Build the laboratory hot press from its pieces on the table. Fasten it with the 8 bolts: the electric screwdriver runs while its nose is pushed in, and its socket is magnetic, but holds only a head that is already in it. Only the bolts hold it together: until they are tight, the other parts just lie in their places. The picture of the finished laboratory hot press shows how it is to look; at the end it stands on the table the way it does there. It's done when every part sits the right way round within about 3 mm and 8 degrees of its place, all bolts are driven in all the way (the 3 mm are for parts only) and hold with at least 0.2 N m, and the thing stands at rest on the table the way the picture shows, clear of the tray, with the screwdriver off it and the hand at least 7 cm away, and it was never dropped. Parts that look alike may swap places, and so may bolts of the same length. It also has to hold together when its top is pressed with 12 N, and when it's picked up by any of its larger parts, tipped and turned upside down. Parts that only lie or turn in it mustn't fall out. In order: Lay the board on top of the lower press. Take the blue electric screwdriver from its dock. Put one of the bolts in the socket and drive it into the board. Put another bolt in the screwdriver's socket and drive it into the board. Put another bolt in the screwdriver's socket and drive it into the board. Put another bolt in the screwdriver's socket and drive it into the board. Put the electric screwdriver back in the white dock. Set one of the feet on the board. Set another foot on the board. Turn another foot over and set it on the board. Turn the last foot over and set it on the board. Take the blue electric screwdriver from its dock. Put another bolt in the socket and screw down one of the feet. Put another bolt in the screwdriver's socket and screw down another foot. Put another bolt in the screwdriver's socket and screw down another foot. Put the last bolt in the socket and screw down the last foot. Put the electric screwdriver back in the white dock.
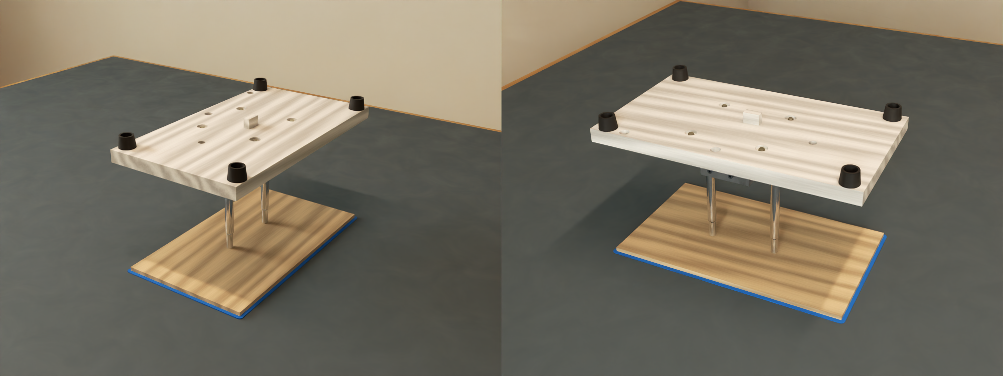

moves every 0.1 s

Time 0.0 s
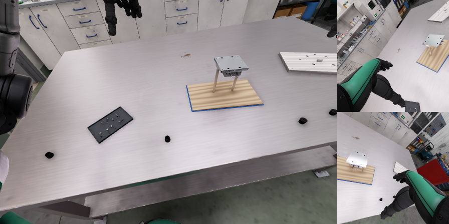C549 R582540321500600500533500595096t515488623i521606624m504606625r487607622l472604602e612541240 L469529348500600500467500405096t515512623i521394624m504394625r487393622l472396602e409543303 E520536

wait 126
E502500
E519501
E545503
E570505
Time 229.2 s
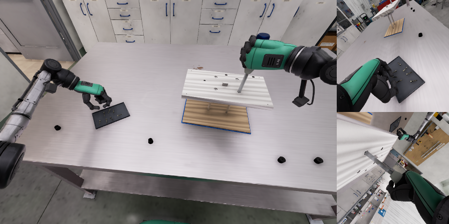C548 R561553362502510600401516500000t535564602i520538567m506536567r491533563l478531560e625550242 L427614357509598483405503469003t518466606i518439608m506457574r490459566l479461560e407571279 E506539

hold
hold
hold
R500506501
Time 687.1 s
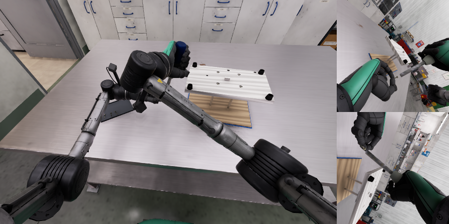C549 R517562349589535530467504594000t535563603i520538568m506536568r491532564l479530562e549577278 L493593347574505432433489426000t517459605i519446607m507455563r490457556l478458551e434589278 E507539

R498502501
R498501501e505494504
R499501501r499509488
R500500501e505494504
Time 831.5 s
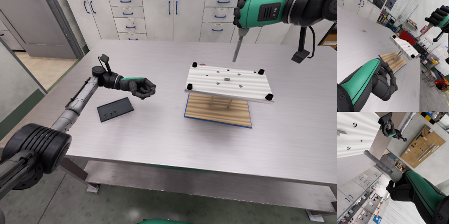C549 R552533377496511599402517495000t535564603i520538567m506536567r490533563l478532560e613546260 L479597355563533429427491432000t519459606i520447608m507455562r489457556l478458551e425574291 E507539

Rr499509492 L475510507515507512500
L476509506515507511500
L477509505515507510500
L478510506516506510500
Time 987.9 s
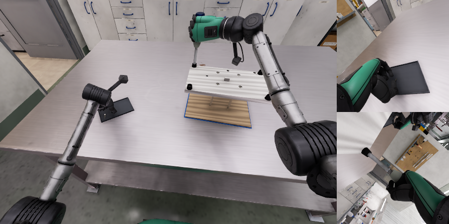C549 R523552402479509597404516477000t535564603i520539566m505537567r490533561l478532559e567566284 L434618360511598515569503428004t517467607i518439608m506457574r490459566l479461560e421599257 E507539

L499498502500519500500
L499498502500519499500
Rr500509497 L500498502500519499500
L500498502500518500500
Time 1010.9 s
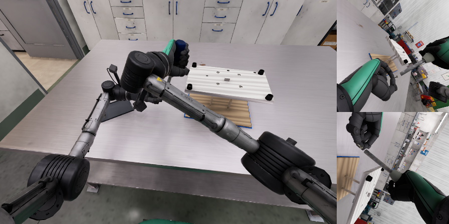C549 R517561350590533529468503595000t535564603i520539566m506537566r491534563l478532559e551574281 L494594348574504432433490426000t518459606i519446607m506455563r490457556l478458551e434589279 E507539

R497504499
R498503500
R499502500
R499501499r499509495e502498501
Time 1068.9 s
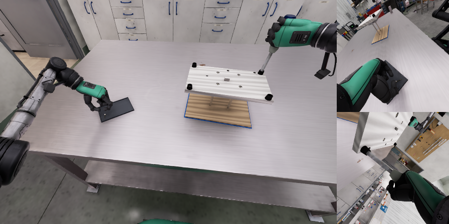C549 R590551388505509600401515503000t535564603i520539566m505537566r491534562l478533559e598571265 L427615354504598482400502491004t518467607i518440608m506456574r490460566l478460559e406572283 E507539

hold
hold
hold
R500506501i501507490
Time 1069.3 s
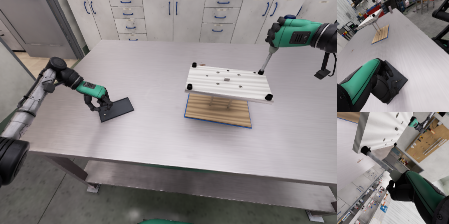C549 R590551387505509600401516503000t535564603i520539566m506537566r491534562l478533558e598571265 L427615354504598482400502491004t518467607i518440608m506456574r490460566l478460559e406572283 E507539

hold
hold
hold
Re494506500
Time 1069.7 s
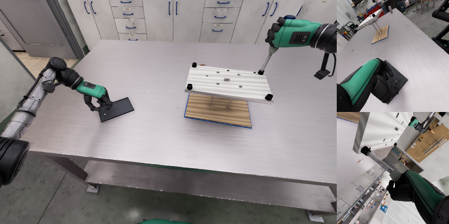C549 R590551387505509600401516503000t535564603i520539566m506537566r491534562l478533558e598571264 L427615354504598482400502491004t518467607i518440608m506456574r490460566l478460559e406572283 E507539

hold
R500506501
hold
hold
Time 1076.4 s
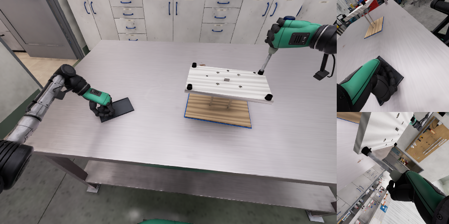C549 R590552388505509600401515503000t535564603i520539566m505537566r491534562l477533559e596572265 L427624353494598482401493492000t518460605i519447607m507456565r490459558l479459553e407574282 E507539

Lm500499498r500499498
Lt500496498l500499499
Rr500508494 Lm500499499r500499499
Lr500499499e507505501
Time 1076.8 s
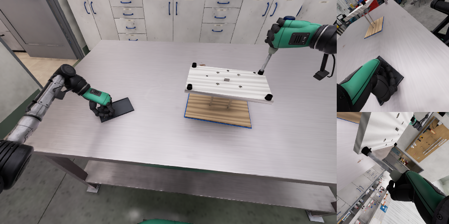C549 R590552388505509600401515503000t535564603i520539566m505537566r491534562l477533559e596572265 L427624353494598482401493492000t518460605i520447607m507455563r490458556l478458551e407574282 E507539

hold
Rm500509495
Ri500507490r499508494 Lt501496498
hold
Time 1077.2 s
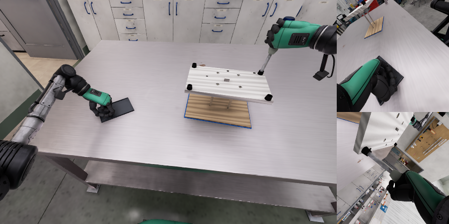C549 R590552388505509600401515503000t535564603i520539566m506537566r491534562l477533559e596572265 L427624353494598482401493492000t518460605i520447607m507455563r490457556l478458551e409575282 E507539

hold
hold
hold
Rl501507490
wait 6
Rr499509495
hold
hold
Ri501507490
hold
Rm500508495
hold
hold
hold
hold
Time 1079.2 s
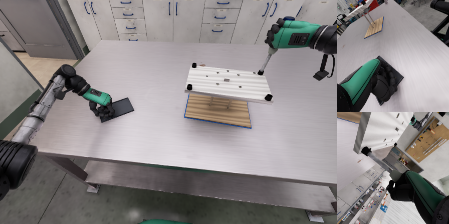C549 R590552388505509600401515503000t535564603i520539566m506537566r491534562l478533558e596572265 L427624353494598482401493492000t518460605i520447607m507455563r490457556l478458551e409575282 E507539

hold
hold
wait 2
L500501500
Ri500508491 L500497500
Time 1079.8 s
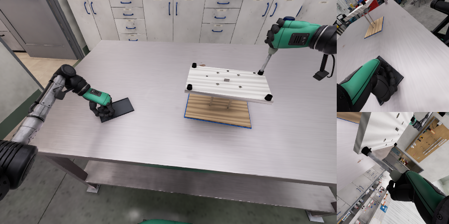C549 R590552388505509600401515503000t535564603i520539566m506537566r491534562l478533558e596572265 L427624353494598482401493492000t518460605i520447607m507455563r490457556l478458551e409575282 E507539

L500494500
Rr498508494 L500492501500499500500i500504498
L500493502500494500500
L500495502500488500500
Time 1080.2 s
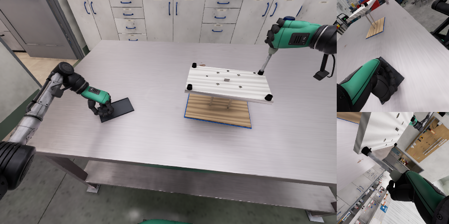C549 R590552388505509600401515503000t535564603i520539566m506537566r490533562l478533558e596572265 L427621353495598482401493489000t518460605i519447607m507455563r490457556l478458551e408575281 E507539

L500498501499484500500
L501499501500482499500
Rr499509494 L500499501500481499500
Rm499509495 L499498501500480500500
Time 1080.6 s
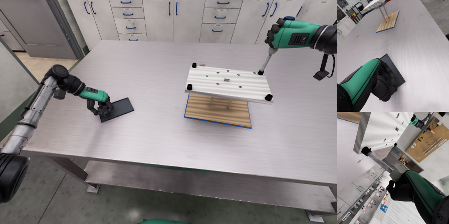C549 R590552388505509600401515503000t535564603i520539566m506537566r490533562l478533558e596572265 L427620353500598481406493467000t518460605i519447607m507455563r490457556l478458551e405579275 E507539

Rr500509495 L500498501500480500500
L500499501500481499500
L500500501501481499500
L500500502501481500500
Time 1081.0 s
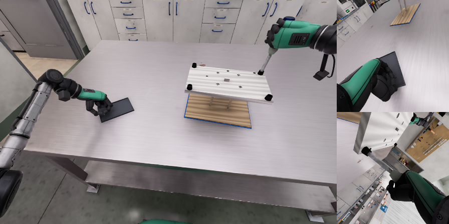C549 R590552388505509600401515503000t535564603i520539566m505537566r491534562l478533559e596572265 L427619354507598482421494439000t518460605i519447607m507455563r490457556l478458551e402582268 E507539

L500499502500481500500
L500499502500481499500
L501499501501481499500
L501499501501481500500
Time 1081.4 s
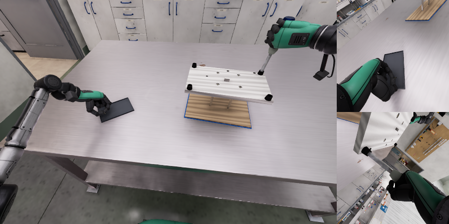C549 R590552388505509600401515503000t535564603i520539566m505537566r491534562l478533559e596572265 L427619355512598486442495419000t518460605i519447607m507455563r490457556l478458551e401586262 E507539

Rr499508494 L500500501500481500500
L500500501500481500500
L500500502501481500500
L500500502501481500500
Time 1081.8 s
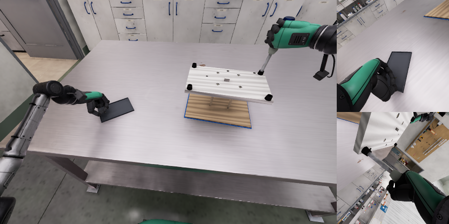C549 R590552388505509600401516503000t535564603i520539566m505537566r491534562l478533558e596572265 L427619355516598491467496406000t518460605i519447607m507455563r490457556l478458551e402589256 E507539

Rm500508495 L501500502500481500500
Ri500507490 L501500502500481500500
L501500502501481500500
L500500501501481500500
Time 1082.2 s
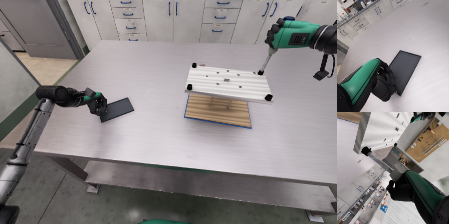C549 R590552388505509600401515503000t535564603i520539566m505537566r491534562l478533558e596572265 L427618356518598496494497400000t518460605i519447607m507455563r490457556l478458551e404592253 E507539

L501500502500481501500
L501500502500481501500
L501501502501481500500t501496499
L501501501501481500500
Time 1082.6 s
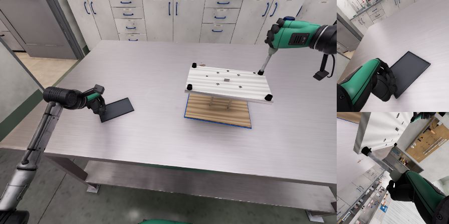C549 R590552388505509600401515503000t535564603i520539566m505537566r491533562l478533558e596572265 L427618357519598503523498403000t518460605i519447607m507455563r490457556l478458551e408595251 E507539

L502501502500481501500
L502500502500481501500i501504497
L501500502500481501500
L501501502500481501500
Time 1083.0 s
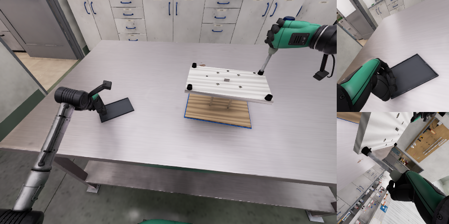C549 R590552388505509600401515503000t535564603i520539566m505537566r491533562l478533558e596572265 L427618357517598508549499413000t518459606i519447607m507455563r490457556l478458551e414598252 E507539

L501501502500481501500t500496498
Rr499509495 L501501502500481501500
L501501501500481501500
L502501501500481501500
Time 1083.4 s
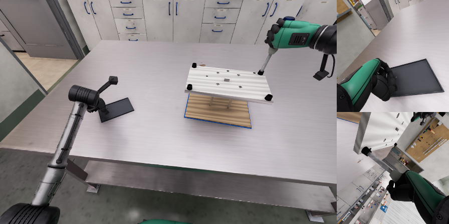C549 R590552388505509600401515503000t535564603i520539566m505537566r491534562l478533558e596572265 L427619358513598513572500430000t518459606i519447607m507455563r490457556l478458551e421599255 E507539

Ri501508491 L501502502500480501500
L501502502500481501500
Rm500509495 L501501502500481501500
L502501501500481501500
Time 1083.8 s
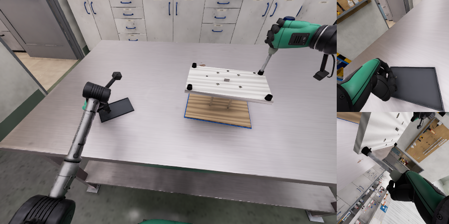C549 R590552388505509600401515503000t535564603i520539566m505537566r491534562l478533558e596572265 L427619359508598516588501453000t518459606i519447607m507455563r490457556l478458551e429600259 E507539

L502502501500481501500e513498513
L502502502500481501500e505495515
L501502502500481501500e502493516
L501502501500481501500
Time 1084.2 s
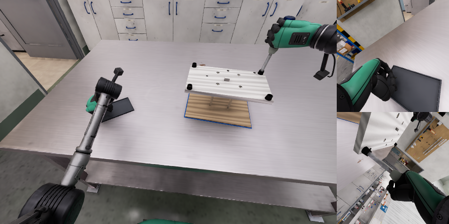C549 R590552388505509600401515503000t535564603i520539566m506537566r491534562l478533559e596572265 L427620359502598518598502480000t518459606i519447607m507455563r490457556l478458551e432598265 E507539

L501502501500483500500
L501501501500486500500
L501501501499490500500
L501502501499493501500
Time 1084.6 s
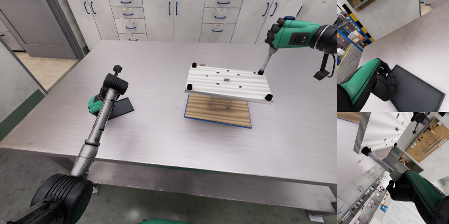C549 R590552388505509600401515503000t535564603i520539566m506537566r491534562l478533558e596572265 L427620359498598519600502500000t518459606i519447607m507455563r490457556l478458551e437596270 E507539

L500503501500496501500
L500506501500498500500
L500508501
Ri500507490 L501508501
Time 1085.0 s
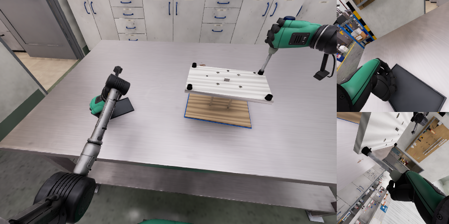C549 R590552388505509600401516503000t535564603i520539566m506537566r491534562l478533558e596572265 L427622359497598518600503505000t518459606i519447607m507455563r490457556l478458551e438596270 E507539

Rr499508494 L501505500t500498499i500502499
L500502500t501500500i500501500
Lt500501500i500499500
Lt500502500i500498500
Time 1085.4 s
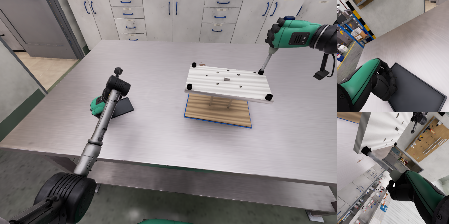C549 R590552388505509600401515503000t535564603i520539566m506537566r491533562l478533558e596572265 L427623359497598518600503505000t519460606i519447607m507455563r490457556l478458551e438596270 E507539

Lt500502500i500497500
Lt500502500
Lt499506502i499495500m500500501r500500501l500500501
Lt499507502m500501505r500500503l501502503
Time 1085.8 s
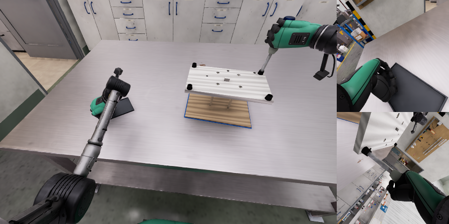C549 R590552388505509600401515503000t535564603i520539566m506537566r491533562l478533558e596572265 L427624359497598518600502505000t518462606i519443607m507455563r490457556l478458551e438596270 E507539

Lt499507501m500501506r500501503l501503504
L501501501t499506500m500500506r500502506l500501504
Lm499500506r500501504l500500503
Lm499500502r500500504l500500503
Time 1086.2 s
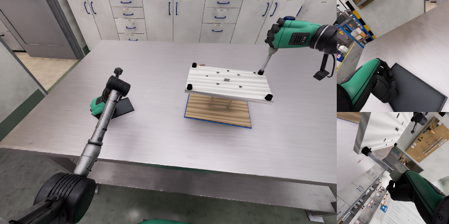C549 R590552388505509600401515503000t535564603i520539566m506537566r491533562l478533558e596572265 L427624359497598518600502505006t517469606i518440607m507456571r490459562l478460556e438596270 E507539

Lm500500502r500500502
Lt500501501m500500502r500500502l500500502
Lt500500501r500500502
Ri500508491 Lm500500502
Lt500500501r500501501l501501501
Lt500500501
Lt500499500
hold
Rr500509495
Lt500500501
hold
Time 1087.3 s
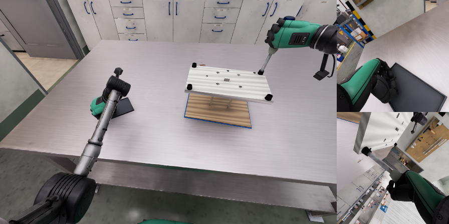C549 R590552388505509600401515503000t535564603i520539566m506537566r491534562l478533558e596572265 L427623359497598518600502505004t517467606i518440607m506457574r490460566l479461560e438596270 E507539

hold
L500498501500502500500
Rr499509495 L500493501500506500500
L500491501500511500500t500499500
L500493501500515500500
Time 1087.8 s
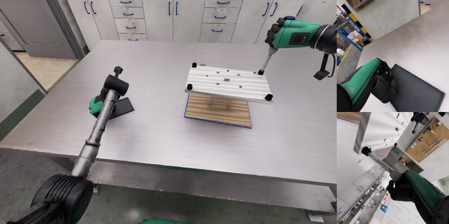C549 R590552388505509600401516503000t535564603i520539566m506537566r491534562l478533559e596572265 L427621359498598518600502497004t517467607i518440607m506457574r490460566l479461560e436597269 E507539

L500497500500518500500
L499498501500519501500
L499498501500519500500e481502487
Ri501507490r498508494 L500498501500519500500
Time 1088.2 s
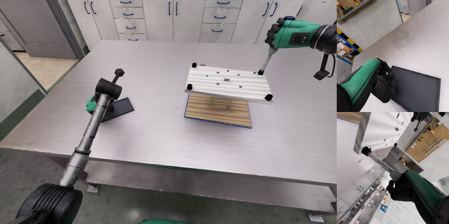C549 R590552388505509600401516503000t535564603i520539566m506537566r491534562l478533559e596572265 L427620359503598518595503470003t517467607i518440607m506457574r490460566l479461560e429598264 E507539

L500498501500519500500
L500498501500519500500
Rm499508495 L500498502501519500500
L500498502501519500500
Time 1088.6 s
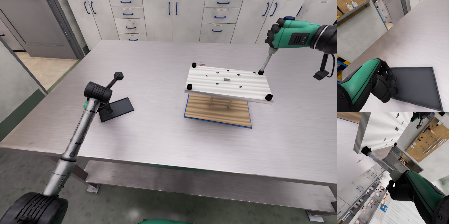C549 R590552388505509600401515503000t535564603i520539566m505537566r490533562l478533558e596572265 L428619360507598517583503445003t517467607i518440607m506457574r490460566l479461560e423598259 E507539

L499498501500519500500
L499497501500518500500
Rr500509495 L500498501500518499500
L500498502500519499500
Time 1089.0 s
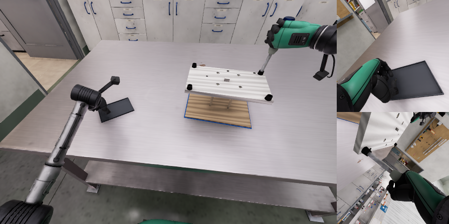C549 R590552388505509600401515503000t535564603i520539566m505537566r490534562l478533558e596572265 L427618360512598514565503424003t517467607i518440607m506457574r490460566l479461560e416597255 E507539

Rm500508495 L500498502500519500500
L500498502500519500500
L500498502500519500500e482492497
L500498502500519500500
